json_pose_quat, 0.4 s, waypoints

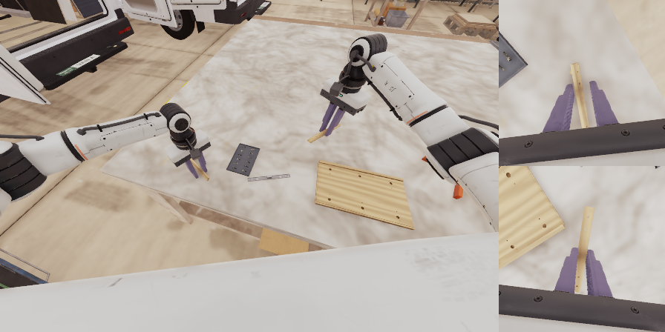R 565 -337 126, 0 0 -100, 89 46 0, 15. L 507 147 14, 0 0 -100, -60 80 0, 30. Base. Camera 141 -8 557, 56 -6 -82, -11 -99 0
{"right": {"position": [0.565, -0.337, 0.126], "rotation": [0.001, 0.519, 0.855, 0.000], "gripper": 0.015}, "left": {"position": [0.507, 0.147, 0.014], "rotation": [0.001, -0.318, 0.948, 0.000], "gripper": 0.030}, "base": [0.000, 0.000, 0.000]}

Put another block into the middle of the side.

{"right": {"gripper": 0.000}, "left": {"gripper": 0.000}}
